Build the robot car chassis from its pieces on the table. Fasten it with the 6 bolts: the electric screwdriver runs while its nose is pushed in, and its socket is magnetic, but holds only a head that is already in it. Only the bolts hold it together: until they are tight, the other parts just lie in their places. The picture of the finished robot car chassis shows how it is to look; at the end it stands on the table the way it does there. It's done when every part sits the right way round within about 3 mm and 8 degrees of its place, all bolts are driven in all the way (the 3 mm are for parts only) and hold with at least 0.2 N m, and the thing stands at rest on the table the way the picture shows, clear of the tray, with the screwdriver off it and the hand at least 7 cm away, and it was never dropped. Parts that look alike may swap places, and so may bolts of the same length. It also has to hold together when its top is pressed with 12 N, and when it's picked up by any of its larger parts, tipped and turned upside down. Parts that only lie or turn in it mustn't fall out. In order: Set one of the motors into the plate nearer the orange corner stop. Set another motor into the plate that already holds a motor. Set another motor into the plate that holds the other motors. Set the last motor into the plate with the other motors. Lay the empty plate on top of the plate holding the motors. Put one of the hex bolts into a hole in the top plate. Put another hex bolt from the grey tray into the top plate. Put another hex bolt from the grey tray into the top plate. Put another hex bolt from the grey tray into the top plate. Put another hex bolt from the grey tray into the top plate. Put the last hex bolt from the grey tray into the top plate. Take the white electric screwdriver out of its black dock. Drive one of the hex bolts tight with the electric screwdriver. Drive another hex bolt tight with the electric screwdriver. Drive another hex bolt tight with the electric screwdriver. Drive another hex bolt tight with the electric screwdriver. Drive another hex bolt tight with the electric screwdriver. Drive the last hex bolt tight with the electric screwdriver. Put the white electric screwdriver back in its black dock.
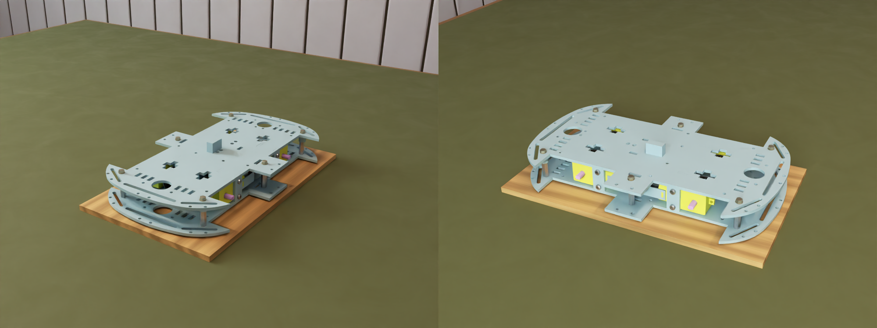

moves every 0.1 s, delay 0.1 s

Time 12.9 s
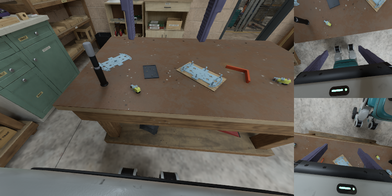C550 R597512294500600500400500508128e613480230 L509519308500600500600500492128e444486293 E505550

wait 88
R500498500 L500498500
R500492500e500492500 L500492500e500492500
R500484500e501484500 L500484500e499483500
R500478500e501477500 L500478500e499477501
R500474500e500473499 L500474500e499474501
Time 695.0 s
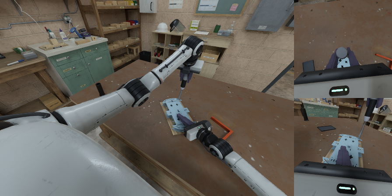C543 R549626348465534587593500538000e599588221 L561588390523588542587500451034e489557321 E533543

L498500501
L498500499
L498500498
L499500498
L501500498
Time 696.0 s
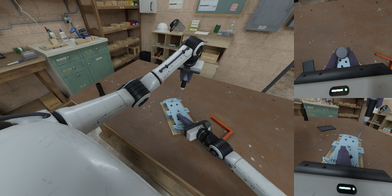C543 R549626349465534587593500538000e599588221 L561588389523588542587500451034e489558321 E533543

L498501503
L496501502
L497501500
L500500499
L502500498
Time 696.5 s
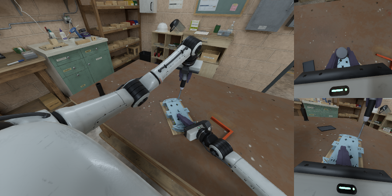C543 R549626349465534587593500538000e599588221 L560588390523588542587500451034e488558322 E533543

hold
hold
hold
hold
Le509505492
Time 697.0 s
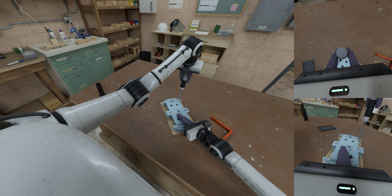C543 R549626349465534587593500538000e599588221 L561588389523588542587500451034e489558321 E533543

hold
hold
R501506499
hold
hold
hold
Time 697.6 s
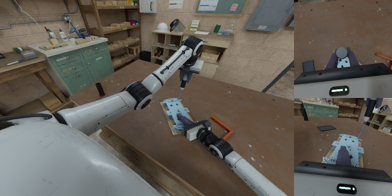C543 R549626349465534587593500538000e599588221 L561588389523588541587500451034e491559319 E533543

hold
hold
hold
hold
hold
hold
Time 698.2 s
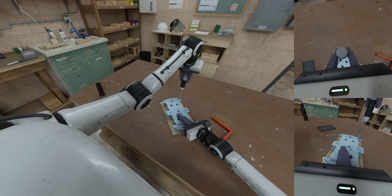C543 R549626349465534587593500538000e599588221 L561588389523588542587500451034e491559319 E533543

hold
hold
hold
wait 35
L500500500
L500502500
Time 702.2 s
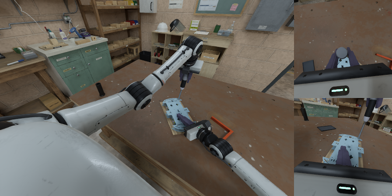C543 R549626349465534587593500538000e599588221 L561588389523588542587500451034e491559319 E533543

L500503500
L500505500
L500506501
L500506501
hold
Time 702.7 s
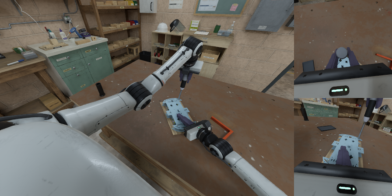C543 R549626349465534587593500538000e599588221 L561588390523588542587500451034e491560319 E533543

L500506500
hold
L500507501
hold
hold
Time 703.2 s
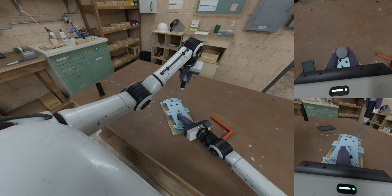C543 R549626349465534587593500538000e599588221 L561589390523588542587500451034e491560319 E533543

L500506500
hold
hold
hold
hold
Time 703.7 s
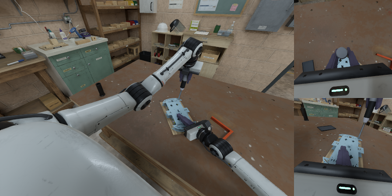C543 R549626349465534587593500538000e599588221 L561589390523588542587500451034e491560319 E533543

Le502504496
hold
hold
hold
hold
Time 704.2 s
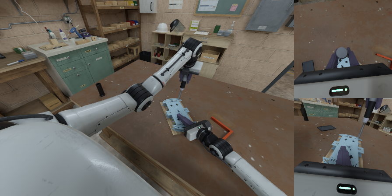C543 R549626349465534587593500538000e599588221 L561589390523588542587500451034e492561318 E533543

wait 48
L501506501
hold
L500506500
L500507500
hold
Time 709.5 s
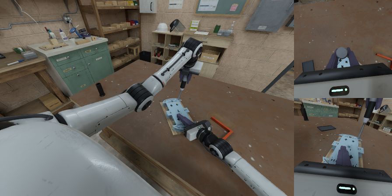C543 R549626349465534587593500538000e599588221 L561589390523588542587500451034e492561318 E533543

L500507501
hold
hold
hold
hold
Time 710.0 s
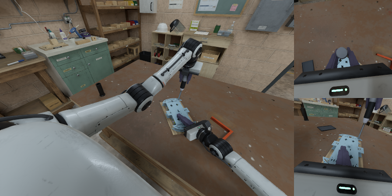C543 R549626349465534587593500538000e599588221 L561590390523588542587500451034e492561318 E533543

L500507501
hold
hold
L500507500
hold
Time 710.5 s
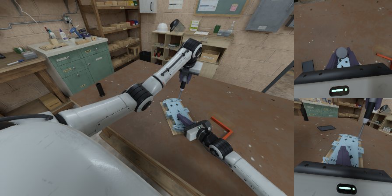C543 R549626349465534587593500538000e599588221 L561590390523588542587500451034e492561318 E533543

hold
L500507501
hold
L500507501
hold
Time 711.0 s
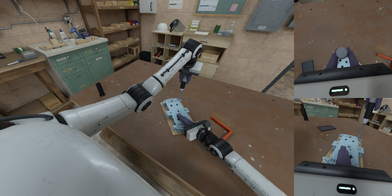C543 R549626349465534587593500538000e599588221 L561590390523588542587500451034e492561318 E533543

hold
hold
hold
L501507500
L501507500
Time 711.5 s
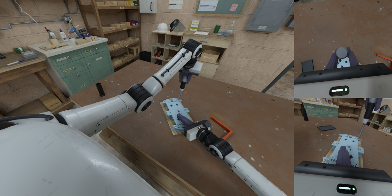C543 R549626349465534587593500538000e599588221 L561590390523588542588500452034e492561318 E533543

hold
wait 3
L500508501
hold
L500507501
hold
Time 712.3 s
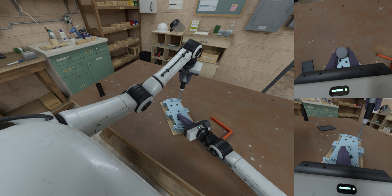C543 R549626349465534587593500538000e599588221 L561590390523588542587500451034e492561318 E533543

hold
hold
hold
Le506507492
hold
R501506499
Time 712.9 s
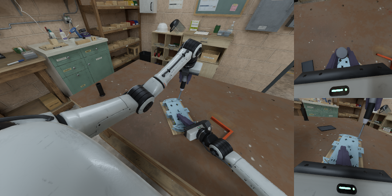C543 R549626349465534587593500538000e599588221 L561590390523588542587500451034e493562317 E533543

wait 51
L500506500
L500500500
L500493500
L501488498
L502483493
